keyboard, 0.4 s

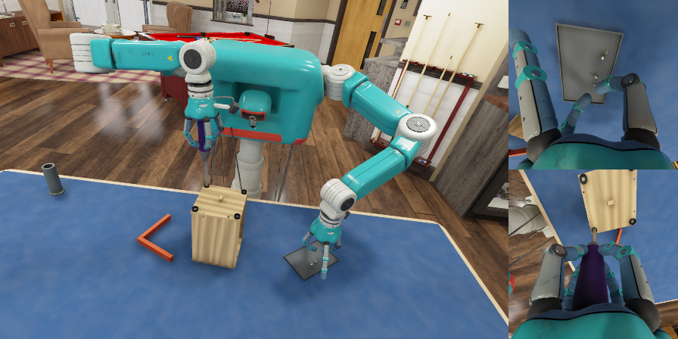R -93 366 658, 9 99 -7, -91 5 -42, 25, tips 0 -19 123, 18 0 123, 0 19 122, -19 0 123. L 262 643 562, 0 100 1, 100 0 -8, 11, tips 0 12 111, 93 0 111, 0 -12 111, -96 0 109. Base. Camera 695, 6 55 83, 99 -11 0

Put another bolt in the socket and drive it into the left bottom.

R> r2 s1 x15
